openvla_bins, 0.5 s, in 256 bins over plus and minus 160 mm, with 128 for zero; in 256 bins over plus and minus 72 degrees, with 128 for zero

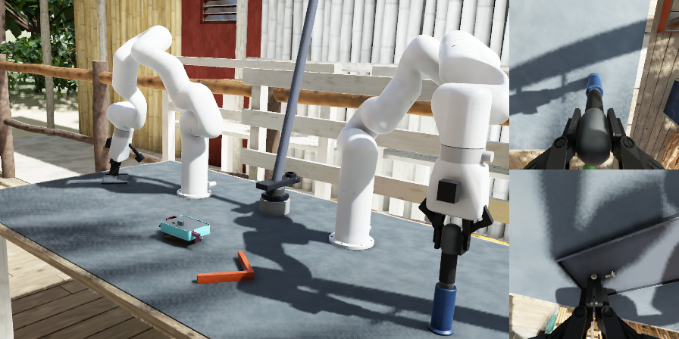R -569 0 2082, -29 92 27, -20 21 -96, 2. L 370 129 964, -3 98 22, 75 17 -64, 35. Camera 518, 4 -97 -22

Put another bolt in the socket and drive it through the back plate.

128 113 123 128 126 127 0 128 111 124 128 128 128 1
